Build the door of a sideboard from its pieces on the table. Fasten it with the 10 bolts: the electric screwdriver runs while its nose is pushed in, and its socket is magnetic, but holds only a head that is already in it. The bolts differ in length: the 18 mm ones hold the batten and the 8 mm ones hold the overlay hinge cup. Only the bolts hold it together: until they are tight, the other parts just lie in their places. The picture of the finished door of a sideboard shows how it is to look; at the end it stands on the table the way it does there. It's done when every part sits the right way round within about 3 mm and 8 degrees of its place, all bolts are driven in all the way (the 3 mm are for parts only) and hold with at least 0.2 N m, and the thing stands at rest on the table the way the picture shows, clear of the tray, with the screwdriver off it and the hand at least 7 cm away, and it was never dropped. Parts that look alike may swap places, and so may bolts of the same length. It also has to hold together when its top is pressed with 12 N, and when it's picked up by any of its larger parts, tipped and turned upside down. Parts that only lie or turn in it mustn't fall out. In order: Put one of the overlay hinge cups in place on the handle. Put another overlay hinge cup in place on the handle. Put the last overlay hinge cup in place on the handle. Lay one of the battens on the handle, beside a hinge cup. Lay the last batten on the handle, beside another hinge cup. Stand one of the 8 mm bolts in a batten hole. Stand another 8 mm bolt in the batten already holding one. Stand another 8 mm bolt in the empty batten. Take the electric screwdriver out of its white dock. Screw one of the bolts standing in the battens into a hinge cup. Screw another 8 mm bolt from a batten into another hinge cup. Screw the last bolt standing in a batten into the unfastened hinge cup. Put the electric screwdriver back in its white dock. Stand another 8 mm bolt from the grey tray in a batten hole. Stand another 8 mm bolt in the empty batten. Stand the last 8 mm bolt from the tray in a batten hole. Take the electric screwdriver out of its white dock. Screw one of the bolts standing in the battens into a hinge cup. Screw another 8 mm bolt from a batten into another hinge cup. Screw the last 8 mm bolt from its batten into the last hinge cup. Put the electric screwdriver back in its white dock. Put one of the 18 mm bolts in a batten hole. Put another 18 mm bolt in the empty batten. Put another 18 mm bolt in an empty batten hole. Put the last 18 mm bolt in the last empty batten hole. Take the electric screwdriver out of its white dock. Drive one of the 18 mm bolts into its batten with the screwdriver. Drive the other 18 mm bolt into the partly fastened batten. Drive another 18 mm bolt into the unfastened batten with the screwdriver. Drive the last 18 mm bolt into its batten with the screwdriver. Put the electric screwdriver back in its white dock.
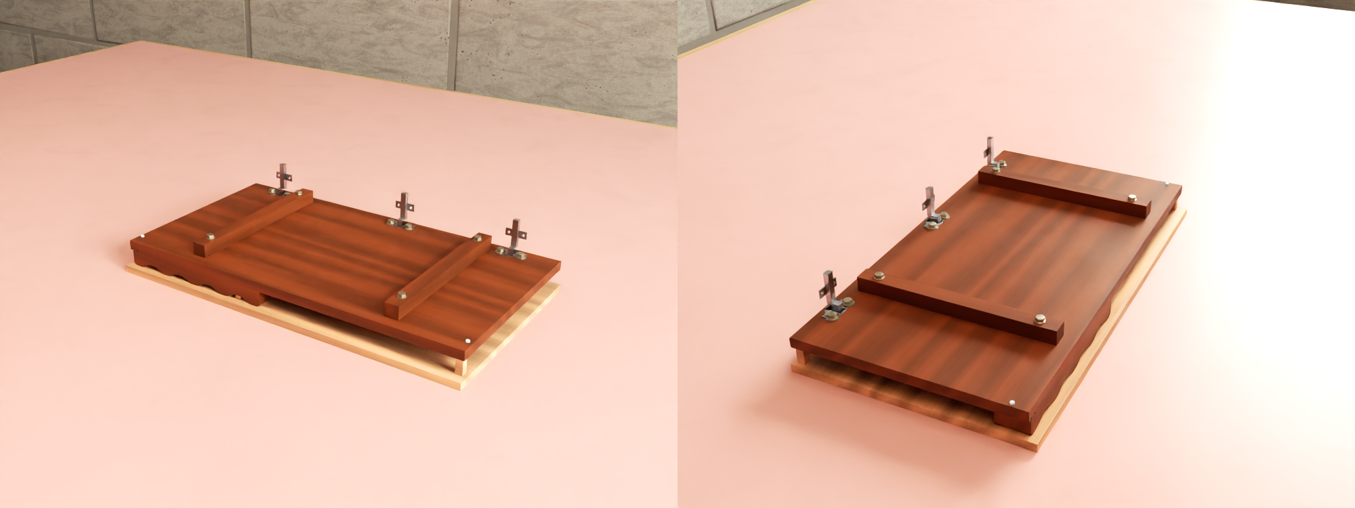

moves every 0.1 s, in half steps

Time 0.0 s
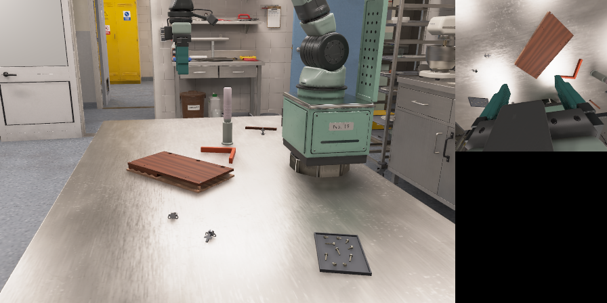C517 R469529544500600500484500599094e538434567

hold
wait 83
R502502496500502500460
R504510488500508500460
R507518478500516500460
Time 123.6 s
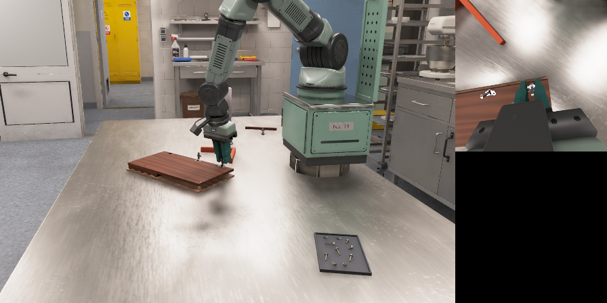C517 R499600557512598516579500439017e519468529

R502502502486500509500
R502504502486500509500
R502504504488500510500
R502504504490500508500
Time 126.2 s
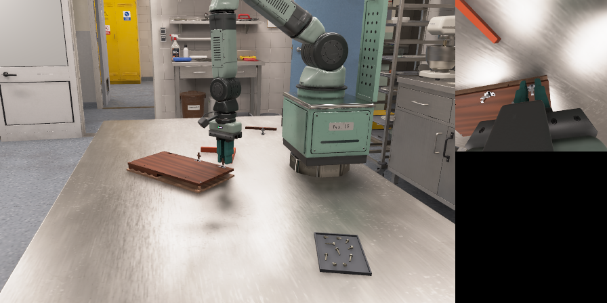C517 R500602558499600499579500439017e505462565

hold
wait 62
R502502500
R502500500
hold
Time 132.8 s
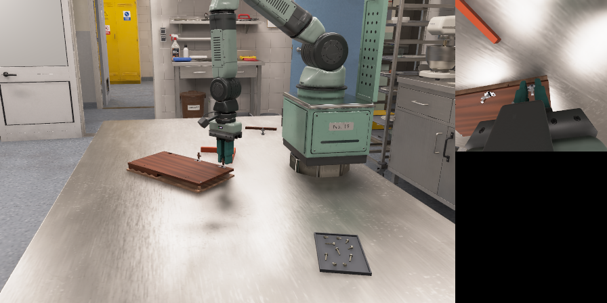C517 R500602558499600500579500439017e505462565

hold
R502500500500498500515
R502500500500498500509
hold
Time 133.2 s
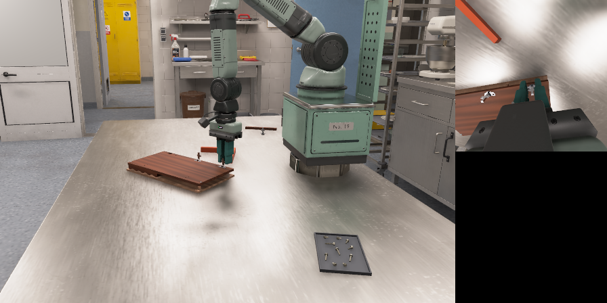C517 R500602558499600500580500439024e505462565

hold
hold
hold
R498494500
R498484500
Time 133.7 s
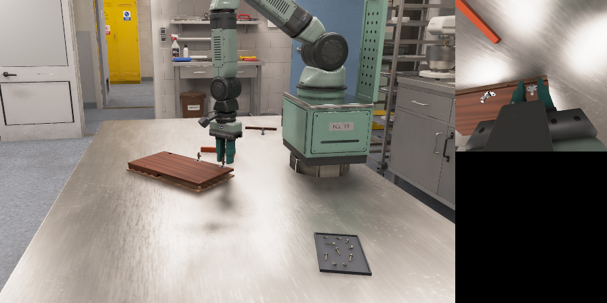C517 R500601558499600500580500439026e506461565

R500476500
R500476500
R500474500
R500474500
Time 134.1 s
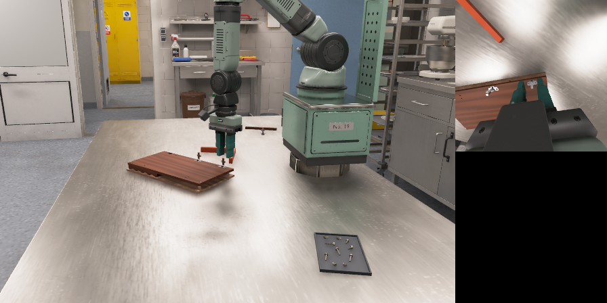C517 R500596558499600500580500439026e510457561

R492476504
R472480511
R449484524500498500500
R427488537500496500500e499512472
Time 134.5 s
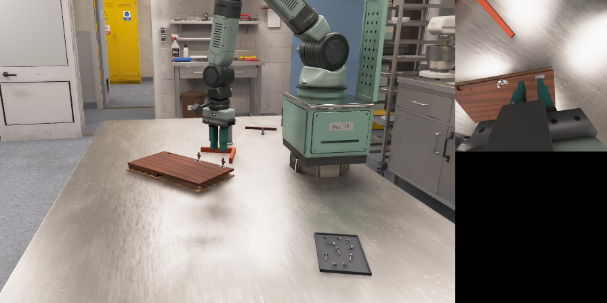C517 R493592562499600499580500440026e515454556

R416492551
R414494561500496500500
R417494571500496500500
R423496575500496500500
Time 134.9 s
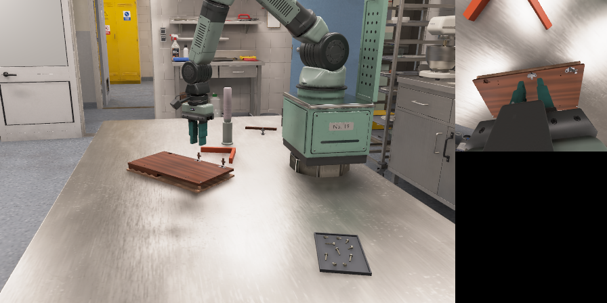C517 R475590575500600499582500442026e510459556

R429498583502496500504
R437500588502496500500
R445500592500496500500
R452500596500496500500
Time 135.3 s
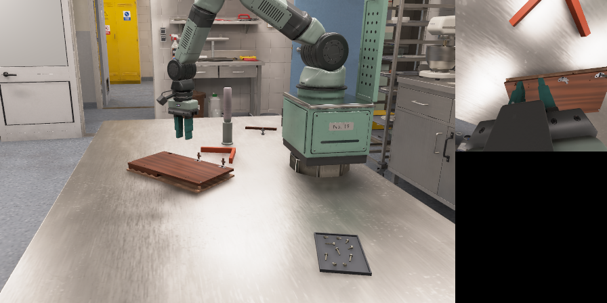C517 R463590593500600500583499445030e503465564

R462500601500494502500
R470502603
R478502605500496500500
R486502608500496500500
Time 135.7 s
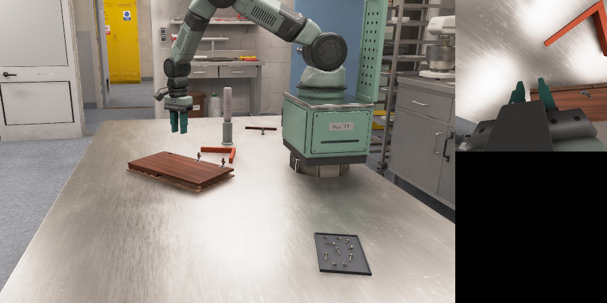C517 R457590614500600500585499448030e498470578

R494502608500496500500
R502502606500496500500
R512502607500496500500
R522502609502494502500
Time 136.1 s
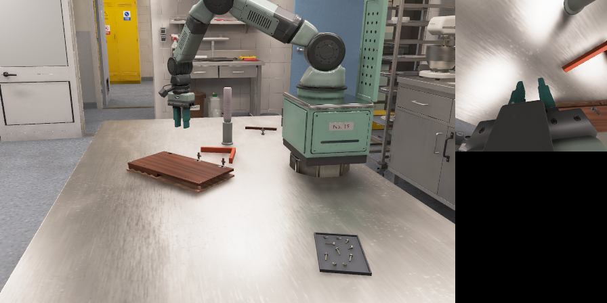C517 R459591636500600499587499450030e497474592

R532502605
R536502599500496500500
R546502600500496500500
R553502596500496500500
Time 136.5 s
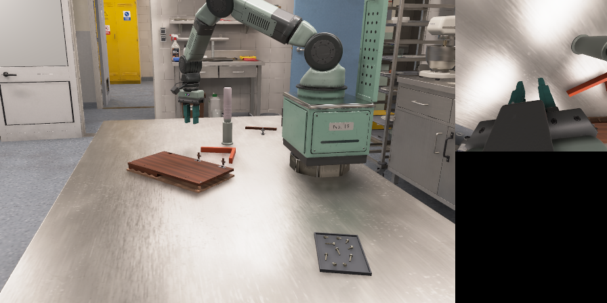C517 R467591657500600500588500453030e499475607

R563502592500496500500
R569504587500496500500
R575506579502496500500
R577506571502496500500
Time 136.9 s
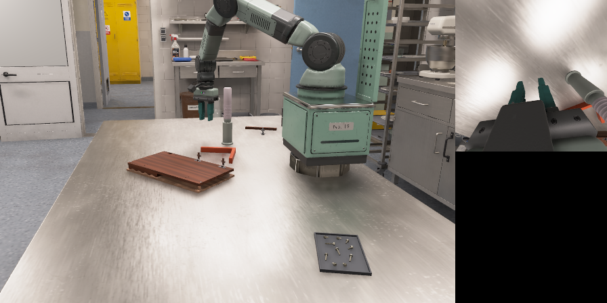C517 R481592674500600500590500456030e505476621

R584504567500496500500
R590502561500496500500
R594504552500496500500
R598504544500494500500
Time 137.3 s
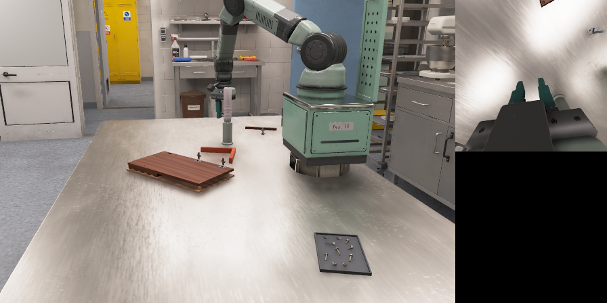C517 R500593686500600500591500458030e514474632

R603504538
R603504530500496500500
R603504520500496500500
R606504512500496498500
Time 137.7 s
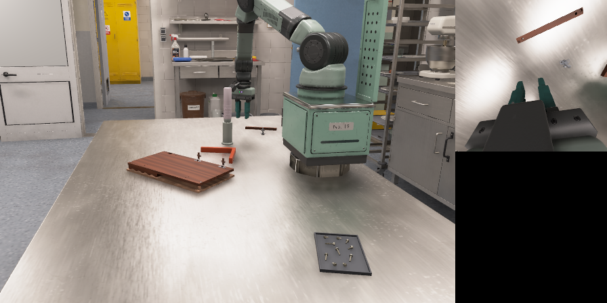C517 R521594691499600500592500461030e525471641

R602504504500496498500
R594504495500496500500
R580504493
R564504490500498500500
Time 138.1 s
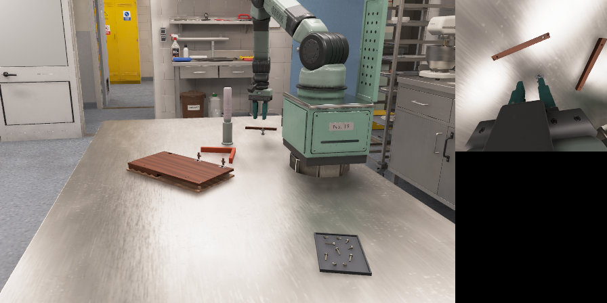C517 R539595690500600500593500463030e536467647

R542502494
R520500497
hold
hold
hold
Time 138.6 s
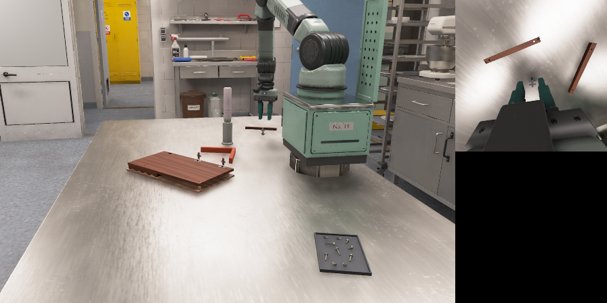C517 R543595690500600500593500464030e540466648

hold
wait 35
R500500498500500500497
R494502488500502500500
R489506478500504500500
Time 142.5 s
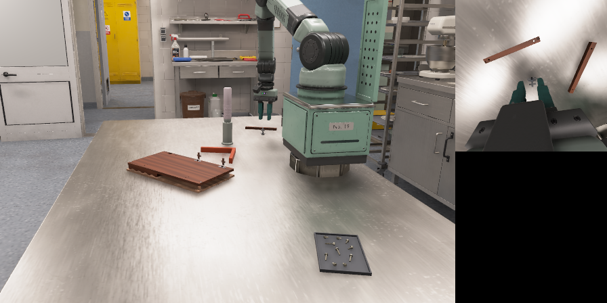C517 R543595689500600500593500463027e540466648

R487516474500506500500
R491526480
R494524488500504500500
R498518494
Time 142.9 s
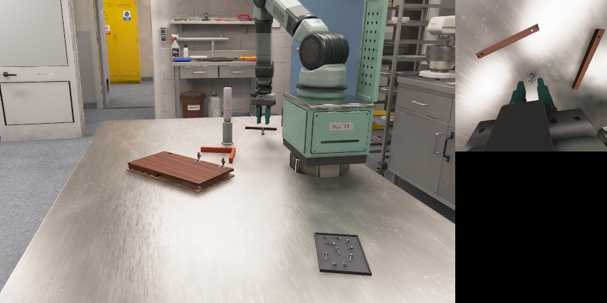C517 R541599685500600500592500460027e538467649

R500508498
hold
hold
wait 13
R500510500
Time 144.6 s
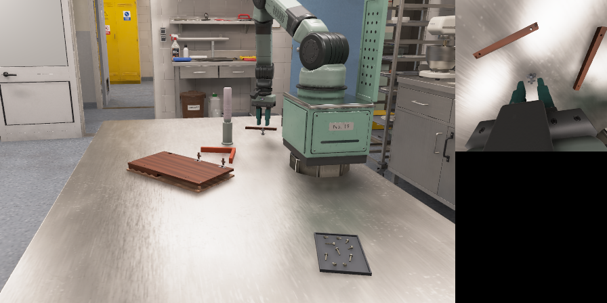C517 R541600684500600500592500460027e538468649

R500520500
R502526500500502500500
R502522500
R500518500
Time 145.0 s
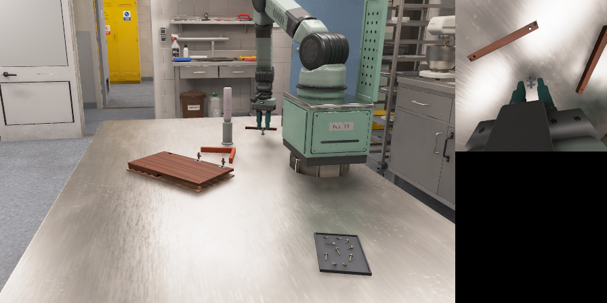C517 R541605684500600500591500459027e539471651

R498514500
R498508502
R500506502
hold
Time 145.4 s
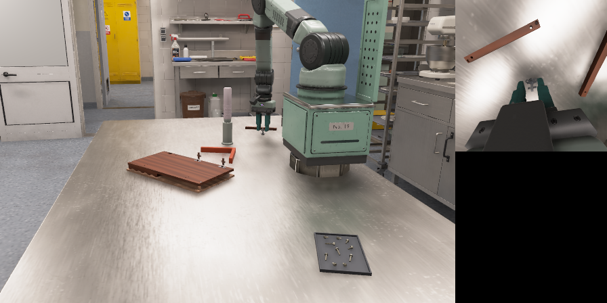C517 R541607685500600500591500459027e539473652

hold
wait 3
R500500500500500500494
hold
hold
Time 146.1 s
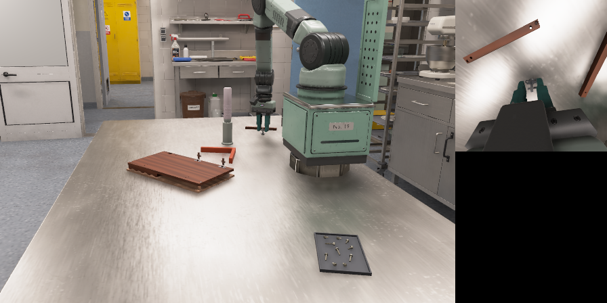C517 R541607685500600500591500459021e539473653

R500500500500500500494
hold
R500500500500500500494
hold
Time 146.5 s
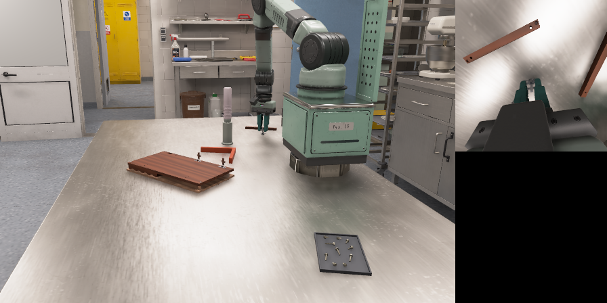C517 R541607685500600500591500459017e539473653

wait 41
R500496500
R500486500
R500478500
R500476500
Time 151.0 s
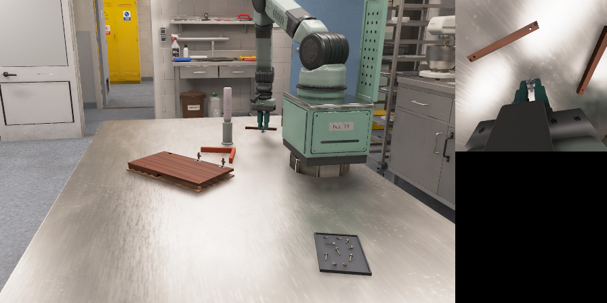C517 R541604685500600500591500459017e539471651

R496470500500498500500
R488460502498494500500
R474448505498486500500
R456446508498476500500
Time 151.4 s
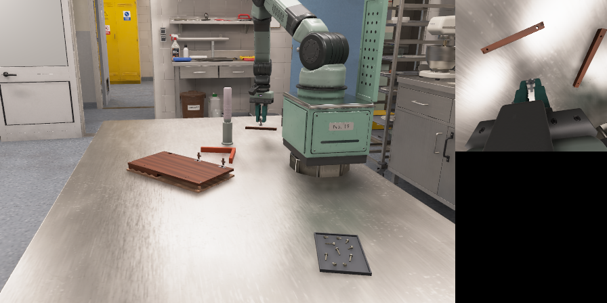C517 R537595685500600499594500466017e537466647

R442450510496468500500
R434460508496464500500
R430468503496462502500
R430474499496462502500
